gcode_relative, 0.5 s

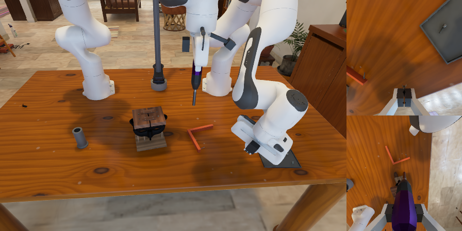R 506 129 385, 1 0 -100, 99 -10 1, 32. L 615 338 78, -20 -18 -96, 68 68 -27, 2. Camera 1118 3 669, -78 6 -63, 7 100 1

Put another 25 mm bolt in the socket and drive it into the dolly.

T1 G91 G1 X0.0 Y0.0 Z0.0 A0.0 B0.0 C0.0 S23.4
T2 G91 G1 X-12.0 Y-30.5 Z22.2 A-3.0 B13.7 C14.6 S1.4
